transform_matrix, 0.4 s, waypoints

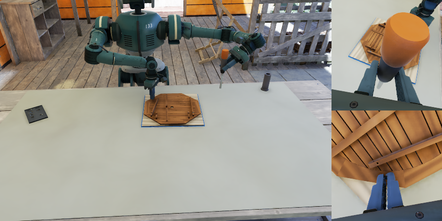R 323 65 38, 0 0 -100, 93 -38 0, 5. L 404 441 248, 13 -79 -60, -99 -17 1, 29. Base. Camera 1610 95 793, -83 3 -55, 5 100 -1
right matrix: 0.380 0.925 0.000 0.323 0.925 -0.380 -0.005 0.065 -0.004 0.002 -1.000 0.038; gripper: 0.005
left matrix: 0.105 -0.986 0.131 0.404 -0.588 -0.167 -0.792 0.441 0.802 0.006 -0.597 0.248; gripper: 0.029
base: 0.000 0.000 0.000

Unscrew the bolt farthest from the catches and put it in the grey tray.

right matrix: 0.379 0.925 -0.002 0.324 0.925 -0.379 -0.004 0.067 -0.005 0.000 -1.000 0.037; gripper: 0.020
left matrix: 0.107 -0.986 0.129 0.406 -0.586 -0.167 -0.793 0.442 0.804 0.009 -0.595 0.247; gripper: 0.000
